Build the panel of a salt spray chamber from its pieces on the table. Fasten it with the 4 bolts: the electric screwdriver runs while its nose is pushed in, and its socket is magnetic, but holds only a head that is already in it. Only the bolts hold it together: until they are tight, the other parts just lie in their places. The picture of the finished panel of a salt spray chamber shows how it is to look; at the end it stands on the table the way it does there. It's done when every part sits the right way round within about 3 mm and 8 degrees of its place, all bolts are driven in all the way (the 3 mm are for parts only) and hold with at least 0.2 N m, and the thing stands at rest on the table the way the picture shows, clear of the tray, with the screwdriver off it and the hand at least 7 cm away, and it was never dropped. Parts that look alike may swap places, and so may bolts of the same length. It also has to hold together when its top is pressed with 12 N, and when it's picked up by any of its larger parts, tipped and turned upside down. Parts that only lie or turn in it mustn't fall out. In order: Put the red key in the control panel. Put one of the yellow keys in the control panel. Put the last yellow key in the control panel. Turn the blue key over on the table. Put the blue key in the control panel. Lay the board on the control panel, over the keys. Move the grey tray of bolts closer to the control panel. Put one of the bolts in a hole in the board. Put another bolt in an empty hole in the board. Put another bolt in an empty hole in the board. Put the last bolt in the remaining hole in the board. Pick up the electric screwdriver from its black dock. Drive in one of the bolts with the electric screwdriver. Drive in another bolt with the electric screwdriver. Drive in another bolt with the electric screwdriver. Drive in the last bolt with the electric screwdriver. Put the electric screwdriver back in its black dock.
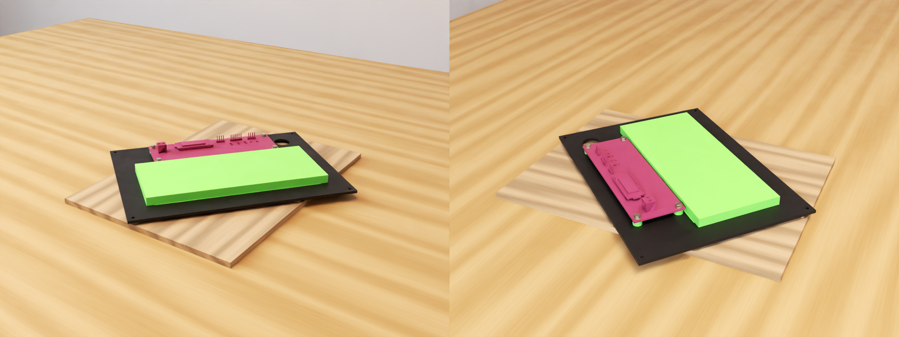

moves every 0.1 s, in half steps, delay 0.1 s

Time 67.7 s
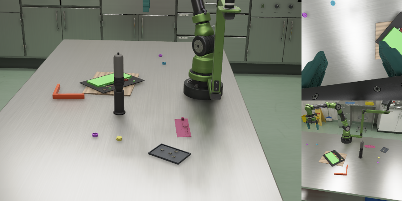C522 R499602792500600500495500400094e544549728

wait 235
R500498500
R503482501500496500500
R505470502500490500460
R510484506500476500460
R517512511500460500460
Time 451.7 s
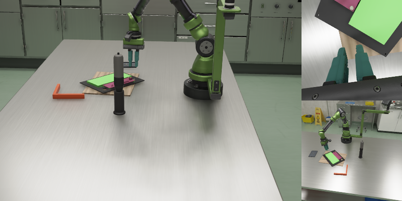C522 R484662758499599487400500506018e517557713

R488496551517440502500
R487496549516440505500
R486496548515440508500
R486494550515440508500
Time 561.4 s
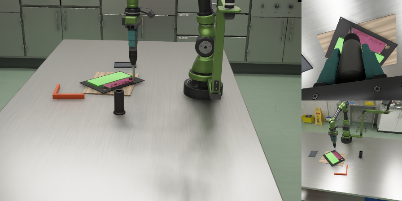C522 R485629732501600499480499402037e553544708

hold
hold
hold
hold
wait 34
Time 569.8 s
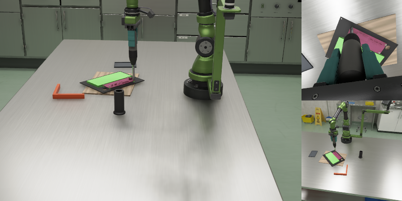C522 R484629731502600501480502402037e553544708

R489504470519500493500
R485506467522502491500
R483508464524502490500
R485510463524500490500
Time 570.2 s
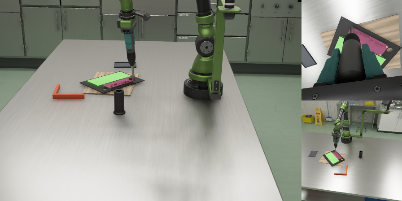C522 R481629724508598517481518404037e550544706

R486512464524500490500
R488512468520500490500
R488512472518500491500
R492508480512500494500
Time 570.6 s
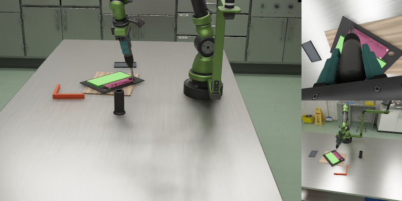C522 R478631717516593534483537409037e541546703

R495504487507500496500
R499500494
R499494498
R500488500
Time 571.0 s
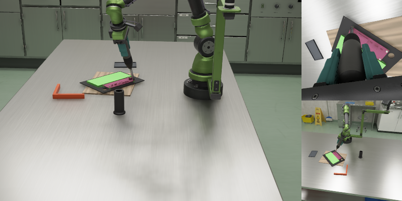C522 R477632715518590540484543411037e537547702

R496480500
R484468499495500503500
R470460500488500506500
R459462503479500511500
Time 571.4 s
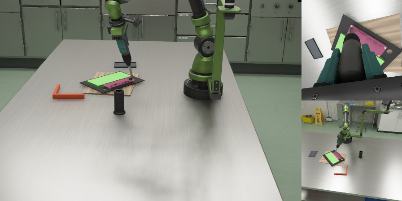C522 R475627715517592536484538409037e538547702

R451468505471500513500
R448476509467500515500
R448484509470500516500
R446490505472500515500
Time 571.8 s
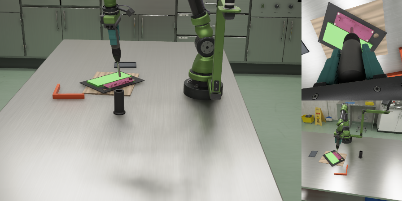C522 R465622716507599514480516403037e537547705

R446494501477500512500
R456496498486500507500
R469496493493500504500
R480498492
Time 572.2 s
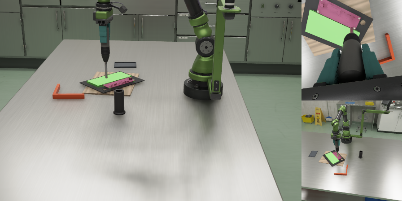C522 R455621716500600500480500402037e531549708

R487498493
R494498497
R496496497
hold
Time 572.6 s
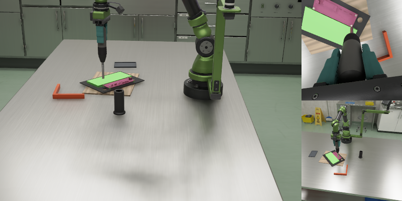C522 R452621715499600499480499402037e529550708

hold
hold
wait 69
R500502500
R503512501
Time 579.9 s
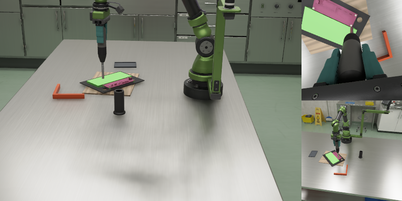C522 R452621715499600499480499402037e529550708

R505520502
R504520500
R503516501
R502510499
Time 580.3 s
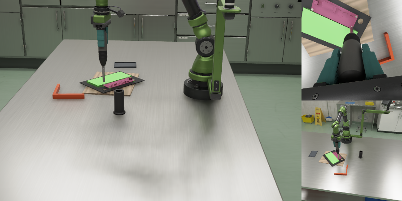C522 R453625715499600499480499402037e529550708

R502506499
R500504500
R500502500
R500500500
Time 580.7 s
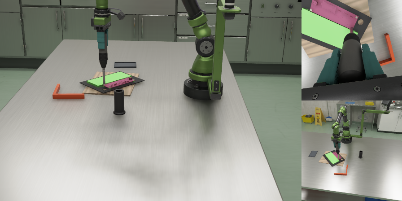C522 R453627715499600499480499402037e528551708

R500500500
hold
R500500500
R498500501
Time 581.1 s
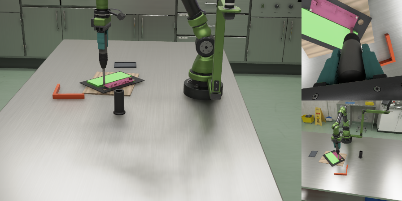C522 R453628715499600499480499402037e528551708

R498502501
R500502500
R500502500
hold
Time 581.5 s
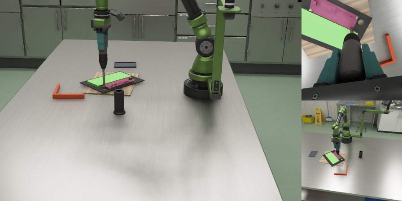C522 R453629715499600499480499402037e528551708

hold
hold
hold
hold
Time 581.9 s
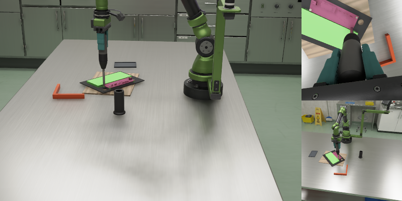C522 R453629715500600499480499402037e528551708

hold
hold
hold
hold
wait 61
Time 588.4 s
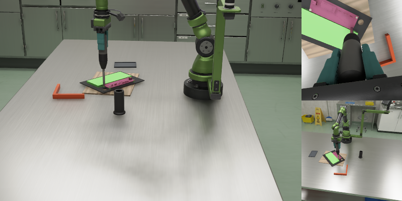C522 R453629715499600499480499402037e528551708

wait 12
R500502500
R500504500
R500506500
R500506500
R500506500
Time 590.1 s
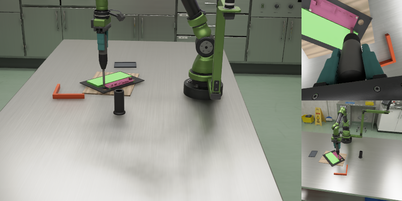C522 R453629715499600499480499402037e528551708

R500506500
hold
hold
hold
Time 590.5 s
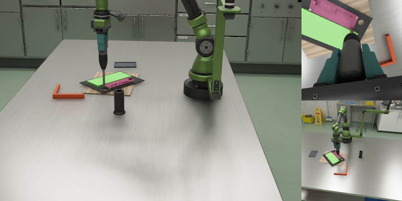C522 R453629715499600499480499402037e528551708

R500506500
hold
hold
hold
hold
R500506500
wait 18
